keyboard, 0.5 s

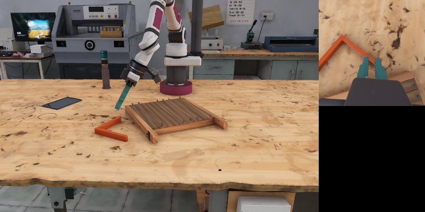R -152 313 918, -48 88 -3, -4 2 100, 12. Camera 384, 0 33 94, 100 1 0

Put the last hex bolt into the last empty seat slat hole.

> a98 f1 w56 e9 j2
